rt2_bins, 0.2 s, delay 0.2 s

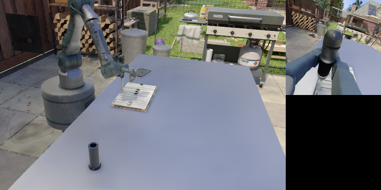R 408 -7 177, 0 97 -26, 100 0 0, 26. Base. Camera 831 -1269 668, -21 87 -45, 97 26 4

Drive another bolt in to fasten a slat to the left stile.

0 128 128 125 128 128 128 255 128 128 128
